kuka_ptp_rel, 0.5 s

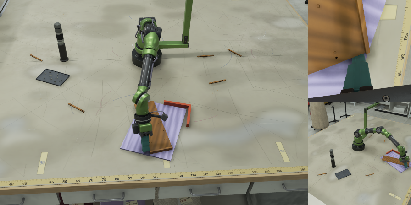R joints -2 62 -17 58 19 46 44, 659 -43 21, 42 6 -91, 89 17 42, 0. Camera 1506 -97 1079, -73 7 -68, 8 100 2

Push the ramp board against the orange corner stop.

PTP_REL {A1 -0.84, A2 0.04, A3 -0.24, A4 -0.07, A5 -0.12, A6 -0.08, A7 0.90}
